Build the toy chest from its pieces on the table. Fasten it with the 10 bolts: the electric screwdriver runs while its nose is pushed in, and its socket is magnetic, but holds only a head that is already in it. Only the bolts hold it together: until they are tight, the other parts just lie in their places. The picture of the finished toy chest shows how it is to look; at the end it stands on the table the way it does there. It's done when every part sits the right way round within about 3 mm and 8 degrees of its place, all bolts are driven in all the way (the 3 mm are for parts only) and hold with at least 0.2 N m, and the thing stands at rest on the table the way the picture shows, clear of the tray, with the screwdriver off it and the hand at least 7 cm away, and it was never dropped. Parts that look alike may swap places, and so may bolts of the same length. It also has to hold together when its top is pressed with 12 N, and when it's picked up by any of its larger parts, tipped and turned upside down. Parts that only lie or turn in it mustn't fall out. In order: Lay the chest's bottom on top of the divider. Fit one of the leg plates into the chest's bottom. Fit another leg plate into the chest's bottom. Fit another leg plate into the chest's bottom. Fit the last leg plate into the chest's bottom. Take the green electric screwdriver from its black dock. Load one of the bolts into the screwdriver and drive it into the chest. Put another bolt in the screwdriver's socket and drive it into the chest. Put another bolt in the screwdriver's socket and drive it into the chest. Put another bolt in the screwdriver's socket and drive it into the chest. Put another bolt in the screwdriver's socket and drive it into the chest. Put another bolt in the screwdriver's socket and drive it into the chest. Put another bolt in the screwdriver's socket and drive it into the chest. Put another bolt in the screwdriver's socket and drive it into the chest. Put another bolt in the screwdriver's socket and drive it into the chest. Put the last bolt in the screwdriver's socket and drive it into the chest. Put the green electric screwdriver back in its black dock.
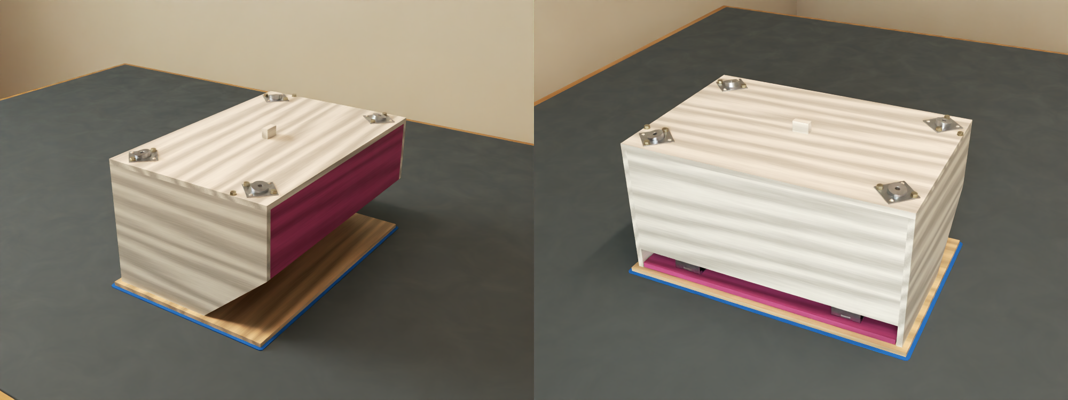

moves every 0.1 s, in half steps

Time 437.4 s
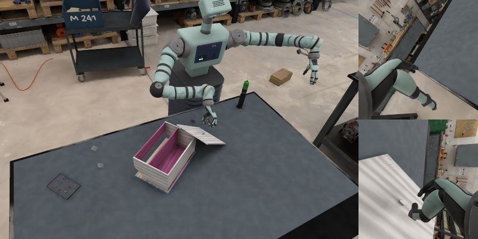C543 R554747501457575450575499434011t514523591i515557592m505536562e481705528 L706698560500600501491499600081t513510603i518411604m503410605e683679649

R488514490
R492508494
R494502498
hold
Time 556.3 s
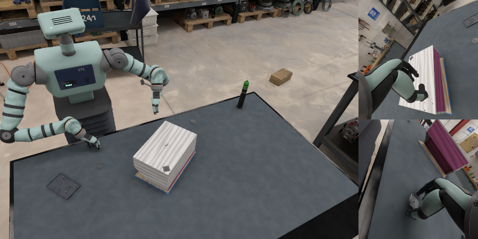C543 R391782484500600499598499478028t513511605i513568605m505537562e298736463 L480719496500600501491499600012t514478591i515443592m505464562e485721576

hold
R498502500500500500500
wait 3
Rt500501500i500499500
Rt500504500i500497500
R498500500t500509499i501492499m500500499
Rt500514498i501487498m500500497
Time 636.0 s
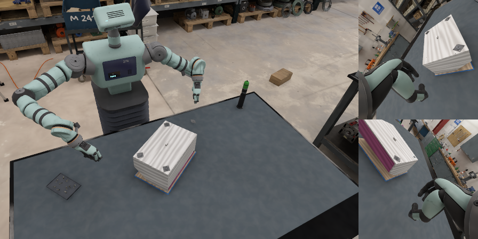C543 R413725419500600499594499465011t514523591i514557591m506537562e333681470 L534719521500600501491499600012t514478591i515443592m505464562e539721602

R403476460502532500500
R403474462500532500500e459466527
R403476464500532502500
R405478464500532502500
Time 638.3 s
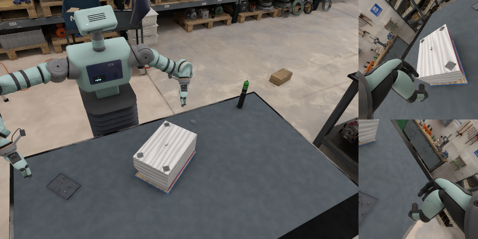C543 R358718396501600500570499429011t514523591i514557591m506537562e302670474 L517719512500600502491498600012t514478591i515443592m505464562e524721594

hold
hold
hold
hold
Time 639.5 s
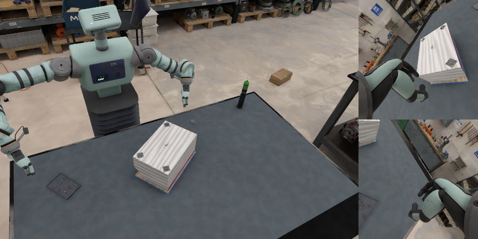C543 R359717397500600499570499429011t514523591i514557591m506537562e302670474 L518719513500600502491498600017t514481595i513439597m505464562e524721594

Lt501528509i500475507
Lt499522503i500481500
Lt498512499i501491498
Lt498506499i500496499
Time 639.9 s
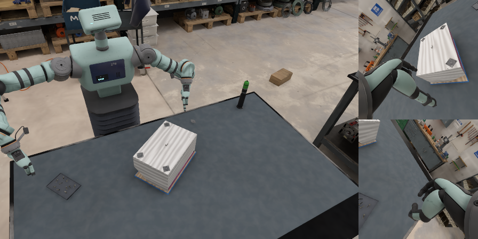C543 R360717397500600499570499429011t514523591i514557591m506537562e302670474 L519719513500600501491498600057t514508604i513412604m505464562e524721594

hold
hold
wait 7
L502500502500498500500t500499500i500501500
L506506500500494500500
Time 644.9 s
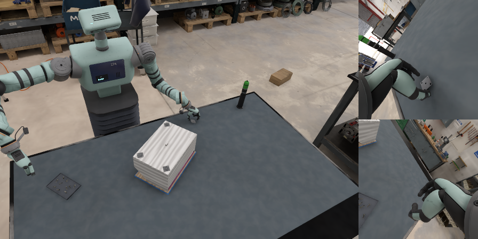C543 R359717397500600499570499429011t514523591i514557591m506537562e302671474 L540781549499600500401499489028t513489605i513432605m505464563e477750609

L498514500
L500510502
L500504502
hold
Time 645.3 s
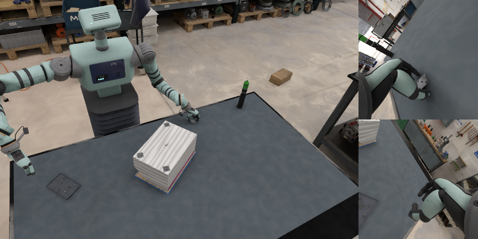C543 R359717397500600499570499429011t514523591i514557591m506537562e302670474 L540784549499600500401499489028t513489605i513432605m505464563e477750610

hold
hold
hold
hold
L500500502
hold
L500502502
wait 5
Lt500498500i500502500
L500500502t500496500i500504500
L500498502t501490499i501509499m500500498
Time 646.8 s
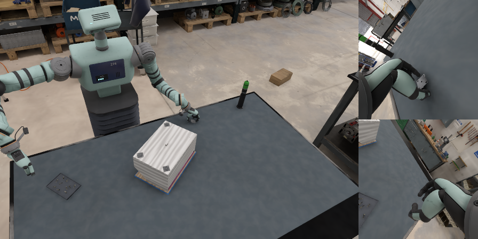C543 R359717397500600499570499429011t514523591i514557591m506537562e302671474 L540784549499600499401499489026t513488605i513435605m505464562e476750610

L502498502t501485498i501514498m500500497
Lt501485497i501513497
Lt500491499i500508499m500500497
Lt500491498i501508498m500500497
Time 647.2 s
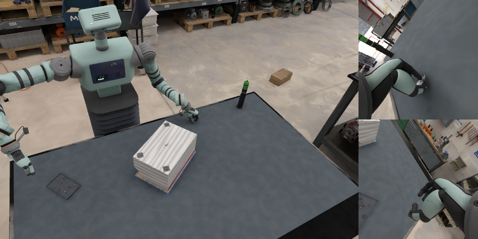C543 R359717397500600499570499429011t514523591i514557591m506537562e302670474 L540784549499600500401499489005t514473603i513447603m505464559e477750610

Lt500497500i500502500
L502498502t500499500i500501500m500500497
L504500502500500502500
L506500502498500506500t500498500i500502500m500500499
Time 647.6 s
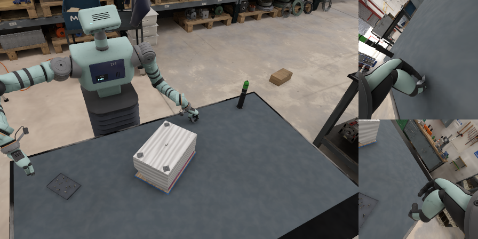C543 R359717397500600499570499429011t514523591i514557591m506537562e302670474 L540784549498600499401498489005t513473603i513448603m505463556e477750609

L508498502498500508500m500500501
L510498502498500508500
L510500502498500510500t500496499i500502500
L510500502500500510500t500494499i500503500
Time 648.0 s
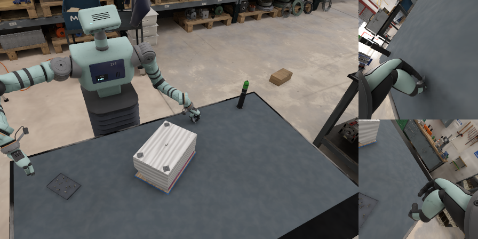C543 R359717397500600499570499429011t514523591i514557591m506537562e302671474 L542784549491600498401491489004t513473603i513449604m505464557e478750607

L508500502500500510500t501493498i501504499m500499499
L508500504498500508500t501492498i501505499
L506498504498500508500t501493498i501507498m500499498
Lt500494498i501507498
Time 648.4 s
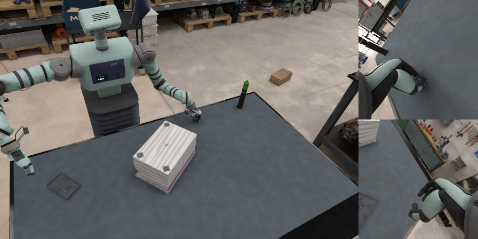C543 R360717397500600499570499429011t514523591i514557591m506537562e302671474 L543784549485599498402484489000t514467602i514453603m506463555e480751605

Lt500494498i501506498m500500498
hold
hold
L502498502i500506498
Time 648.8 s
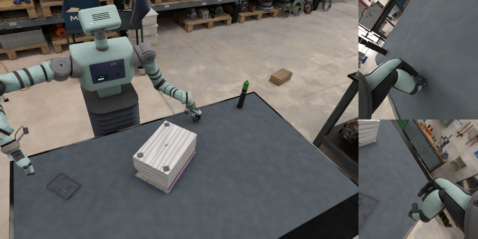C543 R359717397500600499570499429011t514523591i514557591m506537562e302670474 L543784549485599498402485489000t514466602i514454603m506463554e480751605

Lt500494498
Li501506498m500499499
hold
L502498502498500506500i501507498
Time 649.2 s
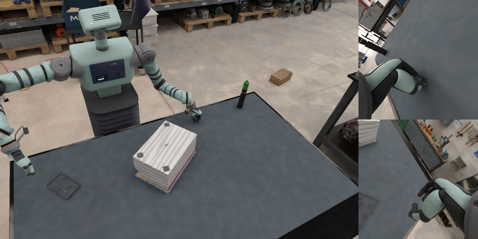C543 R359717397500600499570499429011t514523591i514557591m506537562e302670474 L543784549484599498402484489000t513466602i514454603m506462553e480751605

L506500502498500516500
L510502502498500522500
L512500502496500522500t501493498e524498479
L512498504496500522500
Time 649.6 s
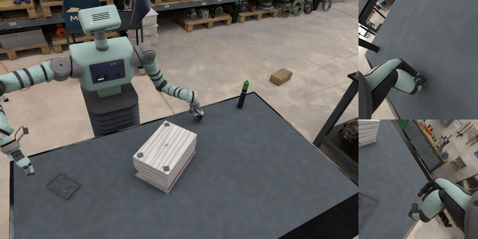C543 R359717397500600499570499429011t514523591i514557591m506537562e302670474 L545784549469595496406468489000t513466602i514454603m506462553e484751601

L512500504498500522500i501507497
L512500504498500520500
L510496504498500516500t501492497
L510496504498500510500t501491497i501506498
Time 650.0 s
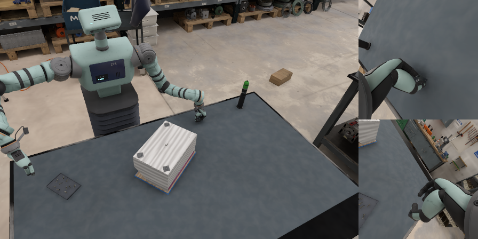C543 R359717397500600499570499429011t514523591i514557591m506537562e302670474 L546784549456589494411455490000t513466603i514454603m506462553e488750597

L508496504
Li501507497
L502498502i501509497
L500498502
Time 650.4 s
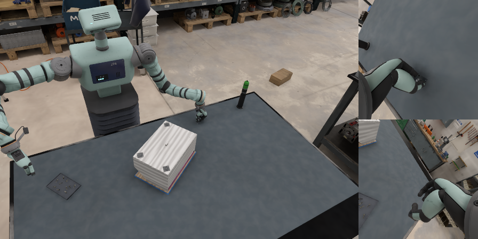C543 R359717397500600499570499429011t514523591i514557591m506537562e302670474 L547784549455589494411455490000t514465603i514454604m506462553e489750596

hold
L500498502
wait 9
Li502509496
hold
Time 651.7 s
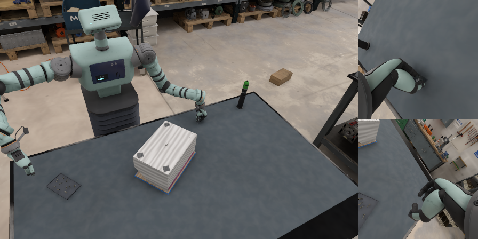C543 R359717397500600499570499429011t514523591i514557591m506537562e302670474 L547784549455589494411455490000t513466603i514454604m506462553e489750596

L500496502
L500492500
L500486500500502500500
L500478498500506500500t502491497
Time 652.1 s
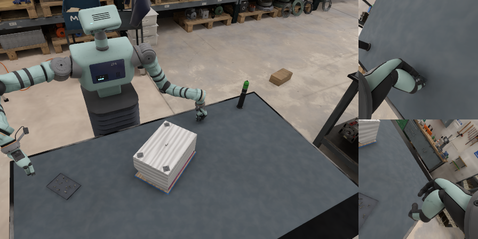C543 R359717397500600499570499429011t514523591i514557591m506537562e302670474 L547782549455589495411455491000t513466603i515454604m506462553e489750596

L498474494500514498500
L494472490500522498500
L494472486500532496500
L494472482498542496500
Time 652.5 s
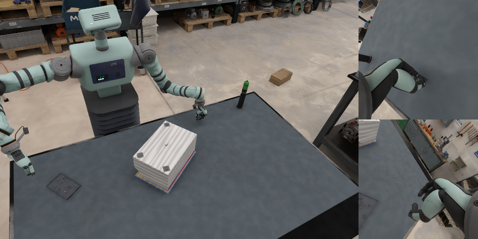C543 R359717397500600499570499429011t514523591i514557591m506537562e302670474 L546777546457590504410457509000t514465603i515454604m506462553e491749596

L492476480498548496500
L492478478498550496500
L491478476498552496500
L489478476498552496500
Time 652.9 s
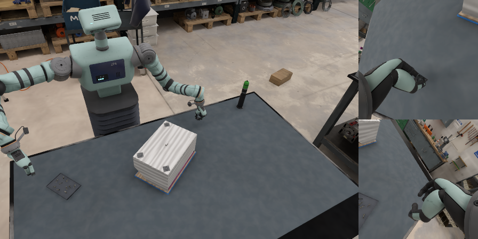C543 R359717397500600499570499429011t514523591i514557591m506537562e302670474 L545772541465592519419460543000t514465603i515454604m506462553e495746598

L490478478496552496500
L490476478494552496500
L489476476496550496500
L489476476496552498500
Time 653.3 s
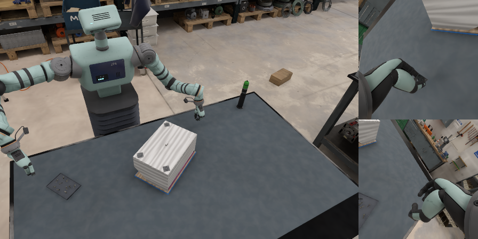C543 R359717397500600499570499429011t514523591i514557591m506537562e302670474 L543768537476593527438464570000t514465603i515454604m506462553e499744599

L492478478494552498500e516492492
L492478480494550498500
L490478482494552498500
L490480482494552498500e516492488
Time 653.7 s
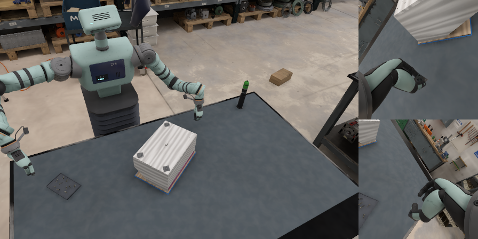C543 R360717397500600499570499429011t514523591i514557591m506537562e302670474 L541763531492595530474469591000t514465603i515454604m506462553e503742597

L492480480494552500500
L492478478494552500500e520490480
L490476478494552500500
L490478480494550502500
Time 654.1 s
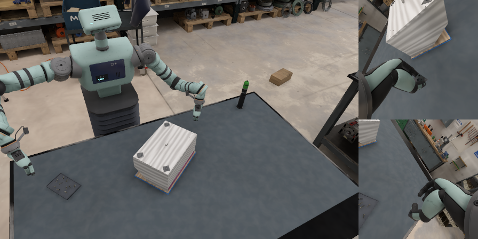C543 R360717397500600499570499429011t514523591i514557591m506537562e302670474 L539759526504596527513472595000t514465603i515454604m506462553e507740594

L490478480494550502500i501509497e524484477
L488478480494552502500
L490478482496552502500
L492478482496552502500i501510496e525480473
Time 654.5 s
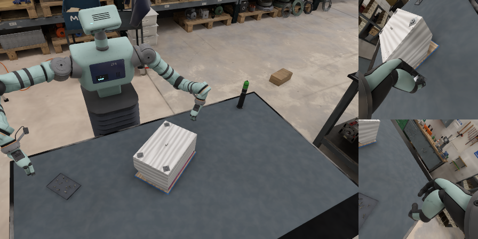C543 R360717397500600499570499429011t514523591i514557591m506537562e302670474 L536755521512597521549476584000t514465603i514454604m506462553e513735590

L492478482494552504500t502491497
L492476480496550506500
L492472478496548504500
L489470472496546504500e525472461
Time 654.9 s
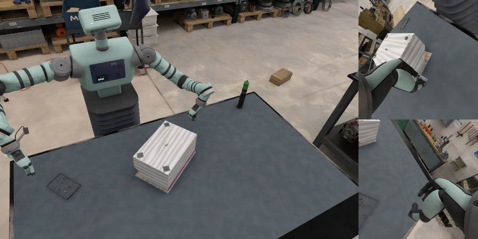C543 R360717397500600499570499429011t514523591i514557591m506537562e302670474 L534750516515598512578480559000t515465603i514454604m506462553e519729584

L485464462496540504500t501490496
L483456450498532502500e533452453
L477450440498524502500
L475450433498518502500
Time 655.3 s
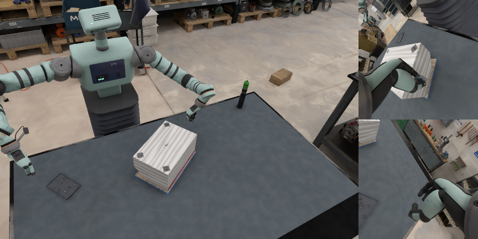C543 R360717397500600499570500429011t514523591i514557591m506537562e302670474 L530740504516598508590483540000t515465603i514454604m506462553e525720574

L472456425498516502500
L472466421498516502500
L472484421498514502500e488476418
L474498427498512502500
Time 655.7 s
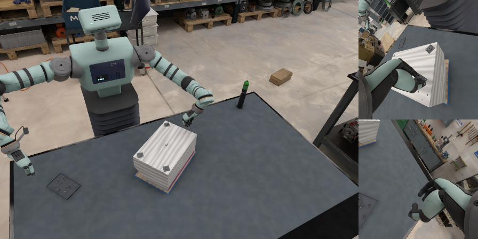C543 R359717397500600499570500429011t514523591i514557591m506537562e302670474 L524735486515599506594484529000t515465603i514454604m506462553e525713556

L479504440498510500500
L483508454498508500500
L487508472
L494506486498502500500
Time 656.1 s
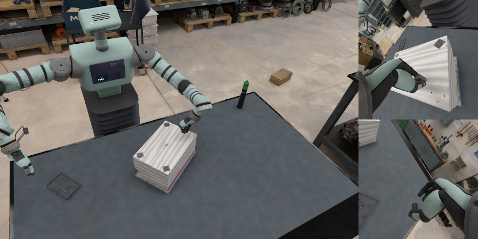C543 R359717397500600499570500429011t514523591i514557591m506537562e302670474 L521737477515599505596485524000t515465603i514454604m506462553e521712545

L498502496t500491497
hold
hold
Lt501490496i502511496
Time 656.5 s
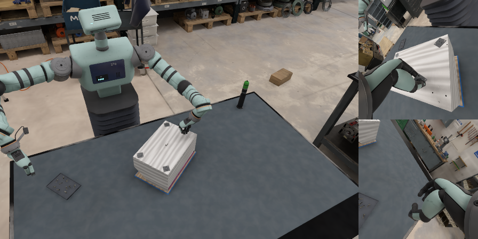C543 R359717397500600499570499429011t514523591i514557591m506537562e302670474 L521738476515599504596485524000t514465603i514454604m506462553e520712544

hold
hold
L500500504
L500508504
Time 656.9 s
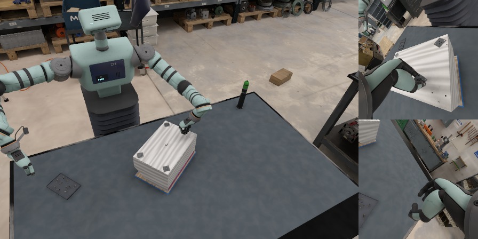C543 R359717397500600499570499429011t514523591i514557591m506537562e302670474 L521738477515599504596485524000t514465603i514454605m506462553e520712544

L500516504
L500522506
L500520506
L500514504
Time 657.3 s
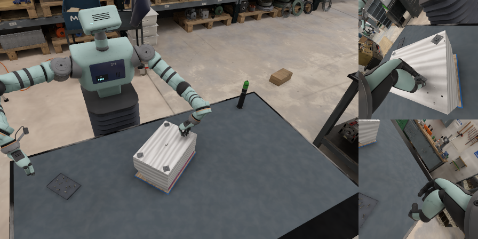C543 R359717397500600499570499429011t514523591i514557591m506537562e302670474 L521743477515599504596485524000t514465603i514454605m506462553e519715545

L500508504t500494498i501507497
Lt500499499i500502499
L500498502t500501500i500499500
Lt500501500i500498500
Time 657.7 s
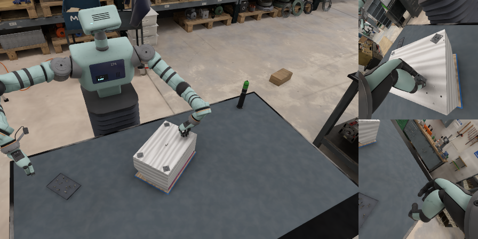C543 R359717397500600499570499429011t514523591i514557591m506537562e302670474 L521744477515599504596485524000t514467603i514453605m506462553e519716545

L500496502i500499500
L498492502t500501500i500499500
L498490502t500504500i499496500
L496490502t500507500i499494500m500500503
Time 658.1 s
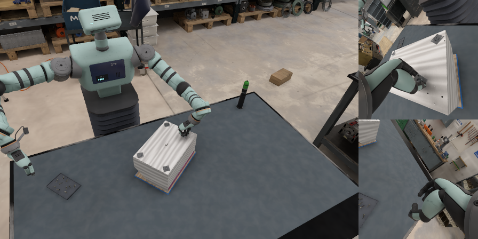C543 R359717397500600499570499429011t514523591i514557591m506537562e302670474 L520743477515599504596485524000t514469603i513450605m506462553e519715545

Li500496500m500499503
L496496502t500508501i500494501m500502506
L494498502t499506501m500502506
L494500502t499508501i499493500m500502506
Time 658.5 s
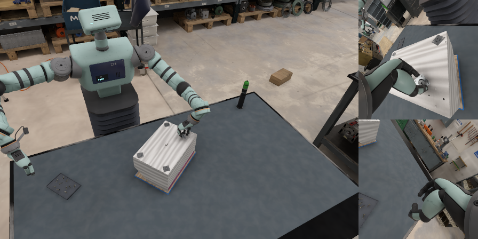C543 R359717397500600499570499429011t514523591i514557591m506537562e302670474 L519743477515599504596485524011t513477604i513444606m506464559e519715545

L496500500t499504500i499497500
L496500500t500508500i500493500
L496500500t500502500i500498500
L496498502t500507500i500493500
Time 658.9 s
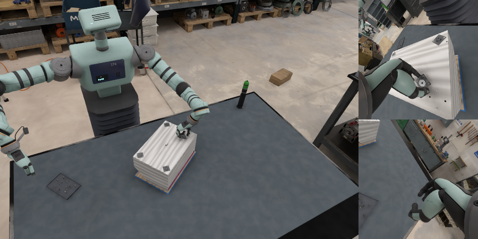C543 R359717397500600499570499429011t514523591i514557591m506537562e302670474 L518743476515599504596485524019t513483604i513439605m506464562e518716545

Li500494500m500500501
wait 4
Li500498500
hold
L500496502t500501500
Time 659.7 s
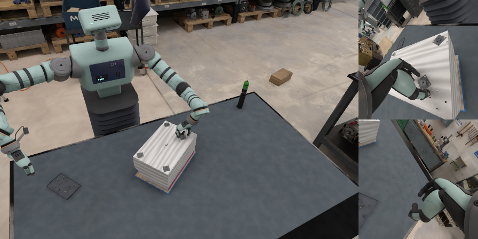C543 R359717397500600499570499429011t514523591i514557591m506537562e302670474 L518743476515599504596485524026t513488604i513434605m506464563e518716545

L500490502i500498500
L502482498498500506500t500501500
L504476492496500514500
L506480490494500516500
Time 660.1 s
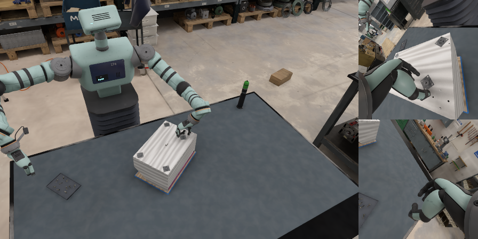C543 R359717397500600499570499429011t514523591i514557591m506537562e302670474 L518741476511599503596488524028t513488604i513432605m506464563e519714543

L506486490494500516500
L504492496496500510500i500501500
L500496500498500504500
hold
